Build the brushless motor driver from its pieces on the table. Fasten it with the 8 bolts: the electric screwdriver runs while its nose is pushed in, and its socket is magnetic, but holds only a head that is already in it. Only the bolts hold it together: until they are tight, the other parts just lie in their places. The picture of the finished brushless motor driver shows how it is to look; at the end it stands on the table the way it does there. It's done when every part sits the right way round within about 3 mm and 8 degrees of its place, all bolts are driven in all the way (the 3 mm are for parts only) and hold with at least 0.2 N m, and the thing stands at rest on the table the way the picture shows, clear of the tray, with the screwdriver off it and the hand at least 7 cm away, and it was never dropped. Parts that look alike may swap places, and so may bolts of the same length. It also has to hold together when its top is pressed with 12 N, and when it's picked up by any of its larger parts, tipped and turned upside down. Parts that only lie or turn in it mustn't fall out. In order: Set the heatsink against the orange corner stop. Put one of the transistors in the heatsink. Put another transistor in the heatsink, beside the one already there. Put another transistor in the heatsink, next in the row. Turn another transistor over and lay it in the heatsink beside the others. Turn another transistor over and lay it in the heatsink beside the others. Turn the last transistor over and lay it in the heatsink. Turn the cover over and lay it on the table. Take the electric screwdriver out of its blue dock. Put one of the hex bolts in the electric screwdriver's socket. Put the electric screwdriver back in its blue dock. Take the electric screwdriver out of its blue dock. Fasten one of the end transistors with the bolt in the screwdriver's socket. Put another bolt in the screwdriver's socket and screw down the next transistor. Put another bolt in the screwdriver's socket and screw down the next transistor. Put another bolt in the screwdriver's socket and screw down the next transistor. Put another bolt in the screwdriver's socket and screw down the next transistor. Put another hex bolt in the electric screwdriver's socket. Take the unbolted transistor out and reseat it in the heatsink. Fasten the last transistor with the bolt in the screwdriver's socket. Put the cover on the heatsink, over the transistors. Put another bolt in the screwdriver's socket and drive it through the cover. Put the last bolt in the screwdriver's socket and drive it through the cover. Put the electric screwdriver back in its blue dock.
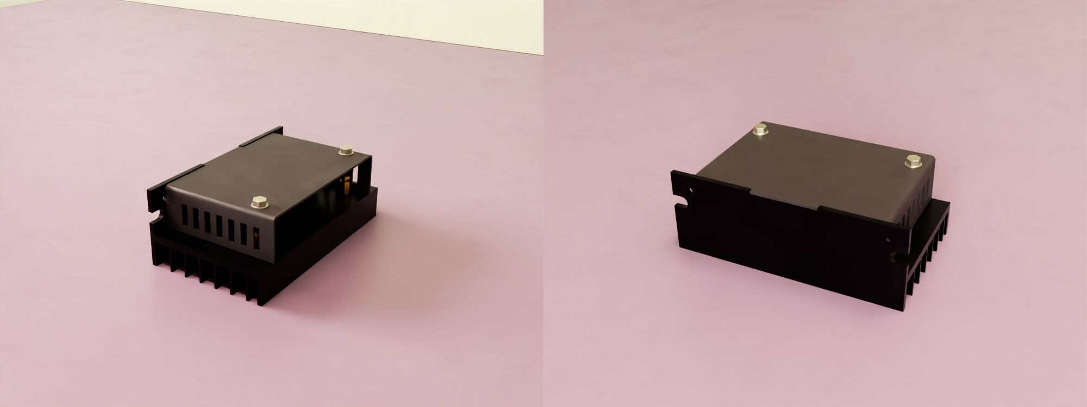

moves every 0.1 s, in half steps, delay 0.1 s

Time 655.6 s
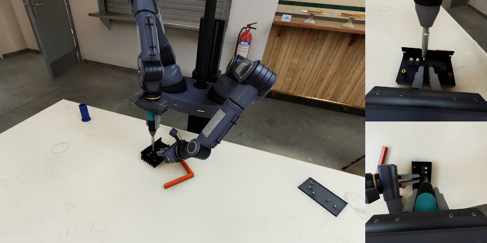C535 R478625417499600498413500550033e465512472 L485658413434557549560501580011e565560402

hold
hold
hold
hold
hold
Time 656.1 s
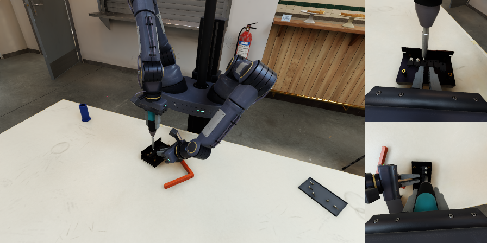C535 R478625417499600498413500550033e465512472 L485658413434557549560501580011e565560402

hold
hold
hold
hold
hold
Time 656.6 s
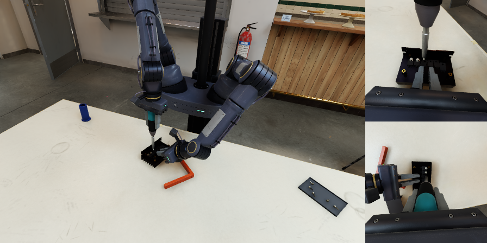C535 R478625417499600498413500550033e465512472 L485658413434557549560501580011e565560402

hold
hold
hold
hold
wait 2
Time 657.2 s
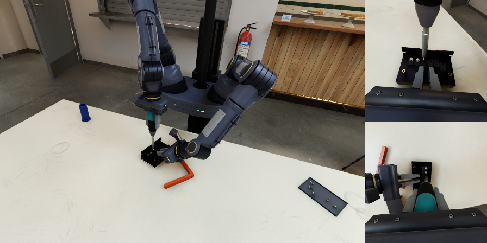C535 R478625417499600498413500550033e465512473 L485658413434557549560501580011e565560402

hold
hold
hold
hold
hold
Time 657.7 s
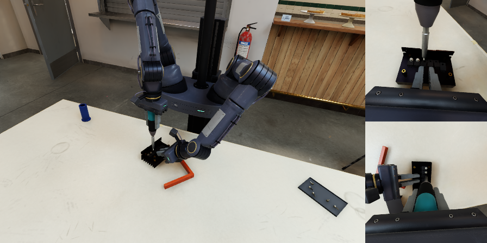C535 R478625417499600498413500550033e465512473 L485658413434557549560501580011e565560402

hold
hold
hold
L502504501499500498500
hold
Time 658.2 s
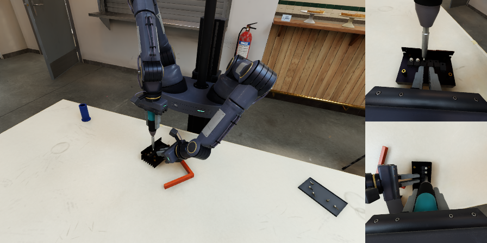C535 R478625417499600498413500550033e465512473 L485658413434557549560501580011e565560402

hold
hold
hold
hold
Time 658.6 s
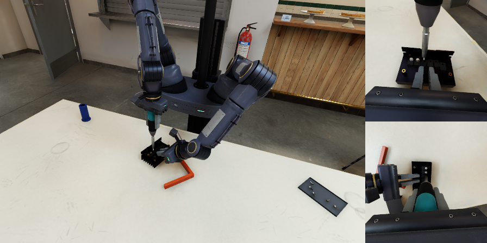C535 R478625417499600498413500550033e465512473 L485658413434557549560500580011e565560402

hold
hold
hold
hold
hold
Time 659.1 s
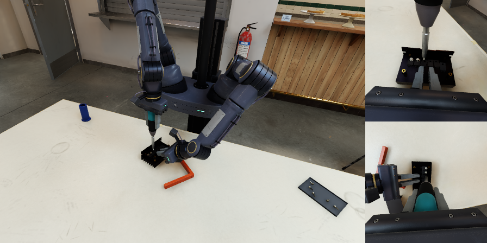C535 R478625417499600498413500550033e465512473 L485658413434557549560500580011e565560402

hold
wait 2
R501498502
R502500501
R503502503
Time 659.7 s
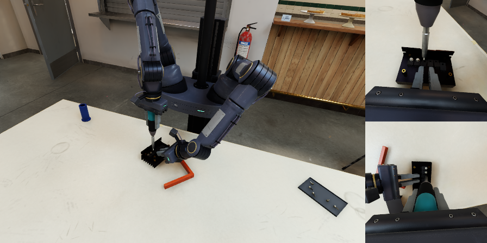C535 R478625417499600498413500550033e465512472 L485658413434557549560500580011e565560402

R503502503
R502500501
hold
R501498502
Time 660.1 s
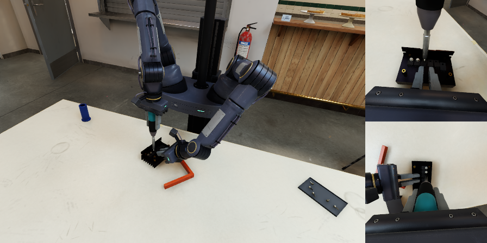C535 R479626417499600498413500550033e466512472 L485658413434557549560500580011e565560402

R501500502
hold
hold
R499498502
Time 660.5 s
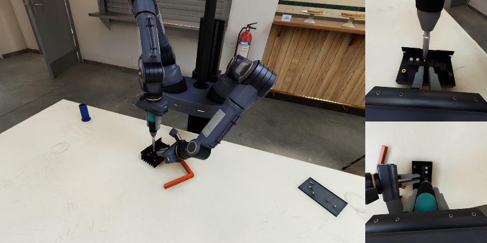C535 R479627417499600498413500550033e466512472 L485658413434557549560500580011e565560402

hold
R501500502
hold
R501498502
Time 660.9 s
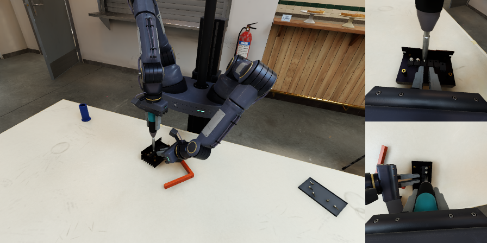C535 R479627417499600498413500550033e466512471 L485658413434557549560500580011e565560402

R499498502
hold
R499498502
R499496502
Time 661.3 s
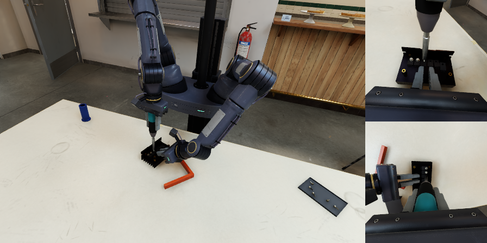C535 R479627417499600498413500550033e466512471 L485658413434557549560500580011e565560402

hold
hold
R501498502
R501500502
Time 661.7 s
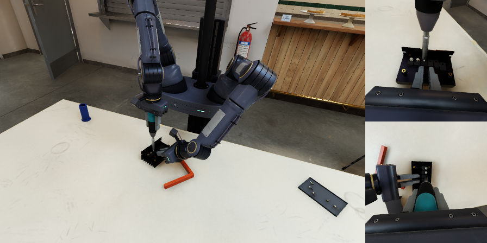C535 R478627417499600498413500550033e465512472 L485658413434557549560500580011e565560402

R500500500
hold
R500500500
R501500502
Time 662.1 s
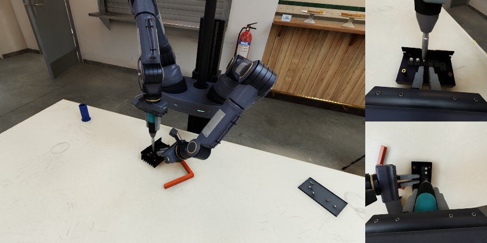C535 R478628417499600498413500550033e466512471 L485658413434557549560500580011e565560402

R501500502
hold
hold
R501498502
hold
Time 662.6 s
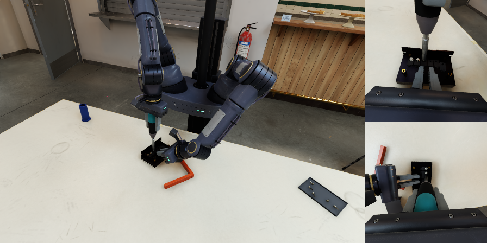C535 R478628417499600498413500550033e466513471 L485658413434557549560500580011e565560402

hold
hold
hold
hold
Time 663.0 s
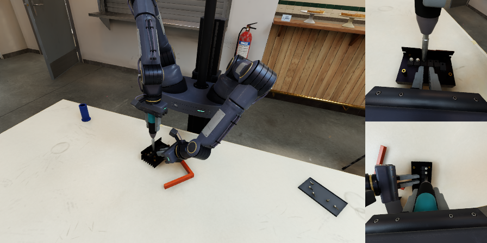C535 R478628417499600498413500550033e466513471 L485658413434557549560500580011e565560402

hold
hold
hold
hold
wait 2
